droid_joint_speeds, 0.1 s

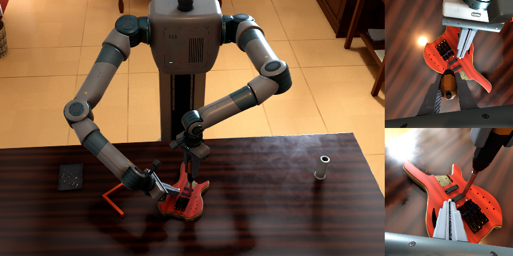R joints 67 31 -88 74 -62 67 -86, 604 -71 41, -30 62 -73, 90 43 0, 2. L joints 100 11 -110 89 -79 72 25, 615 -11 175, 0 -1 -100, -75 -66 1, 28. Torso joints 717. Base. Camera 1805 -134 1547, -72 7 -69, 8 100 3

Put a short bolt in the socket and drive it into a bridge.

[0.00, 0.00, 0.00, 0.01, 0.00, 0.00, 0.00, 1.00, 0.00, 0.00, 0.00, 0.01, 0.00, 0.00, 0.01, 1.00, 0.001, 0.000, 0.000, 0.00]
